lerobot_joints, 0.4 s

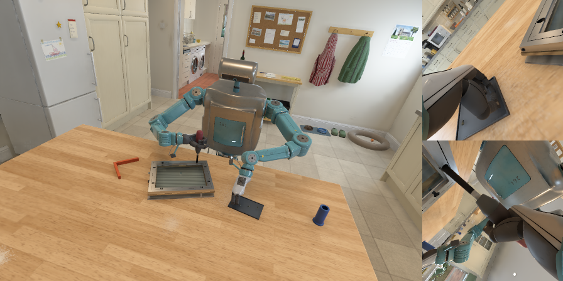R joints 59 41 -45 97 -34 73 15, 471 -54 944, 25 97 0, -97 25 5, 0, tips 35 63 103, 20 35 70, 5 35 70. L joints 90 35 -91 96 43 -64 67, 626 138 759, 0 0 -100, -100 8 0, 0, tips 18 -39 106, 19 -52 108, 7 -43 71. Torso joints 171. Base. Camera 1406 153 1501, -86 -18 -48, -26 96 10
{"right_j1.pos": 59.4, "right_j2.pos": 41.0, "right_j3.pos": -45.5, "right_j4.pos": 97.1, "right_j5.pos": -34.1, "right_j6.pos": 73.2, "right_j7.pos": 15.2, "right_grip.pos": 0, "right_thumb_x.pos": 35.4, "right_thumb_y.pos": 62.5, "right_thumb_z.pos": 103.2, "right_index_x.pos": 19.5, "right_index_y.pos": 35.4, "right_index_z.pos": 70.4, "right_middle_x.pos": 5.3, "right_middle_y.pos": 34.6, "right_middle_z.pos": 69.6, "left_j1.pos": 90.3, "left_j2.pos": 35.0, "left_j3.pos": -90.9, "left_j4.pos": 95.6, "left_j5.pos": 42.8, "left_j6.pos": -63.8, "left_j7.pos": 67.3, "left_grip.pos": 0, "left_thumb_x.pos": 17.7, "left_thumb_y.pos": -38.8, "left_thumb_z.pos": 106.0, "left_index_x.pos": 19.5, "left_index_y.pos": -51.7, "left_index_z.pos": 107.8, "left_middle_x.pos": 6.6, "left_middle_y.pos": -43.3, "left_middle_z.pos": 71.0, "t1.pos": 170.9, "forward.pos": 0.0, "left.pos": 0.0, "turn_left.pos": 0.0}

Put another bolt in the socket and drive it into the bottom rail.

{"right_j1.pos": 59.6, "right_j2.pos": 41.1, "right_j3.pos": -45.5, "right_j4.pos": 97.2, "right_j5.pos": -34.2, "right_j6.pos": 73.1, "right_j7.pos": 15.4, "right_grip.pos": 0, "right_thumb_x.pos": 34.2, "right_thumb_y.pos": 65.5, "right_thumb_z.pos": 102.3, "right_index_x.pos": 22.5, "right_index_y.pos": 46.4, "right_index_z.pos": 55.4, "right_middle_x.pos": 5.9, "right_middle_y.pos": 44.6, "right_middle_z.pos": 58.6, "left_j1.pos": 90.6, "left_j2.pos": 35.2, "left_j3.pos": -90.8, "left_j4.pos": 96.1, "left_j5.pos": 43.3, "left_j6.pos": -64.3, "left_j7.pos": 67.1, "left_grip.pos": 0, "left_thumb_x.pos": 17.8, "left_thumb_y.pos": -41.6, "left_thumb_z.pos": 104.9, "left_index_x.pos": 20.0, "left_index_y.pos": -49.3, "left_index_z.pos": 106.2, "left_middle_x.pos": 6.6, "left_middle_y.pos": -43.3, "left_middle_z.pos": 67.1, "t1.pos": 171.0, "forward.pos": 0.0, "left.pos": 0.0, "turn_left.pos": 0.0}
